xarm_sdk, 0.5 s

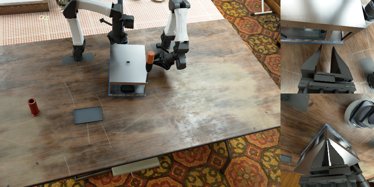R 107 -93 897, 2 3 -100, -62 79 1, 5. L 241 128 833, -28 -68 -68, -92 38 0, 32. Camera 1401 -410 2071, -58 25 -78, 29 95 9
right.set_servo_cartesian([107.3, -92.5, 896.9, 179.3, 1.7, -141.8])
right.set_gripper_position(54)
left.set_servo_cartesian([241.0, 128.2, 832.6, -179.8, -47.4, -112.5])
left.set_gripper_position(367)

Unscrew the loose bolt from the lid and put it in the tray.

right.set_servo_cartesian([104.7, -91.3, 896.8, 180.3, 1.1, -85.0])
right.set_gripper_position(28)
left.set_servo_cartesian([240.9, 128.3, 832.6, -179.9, -47.4, -112.5])
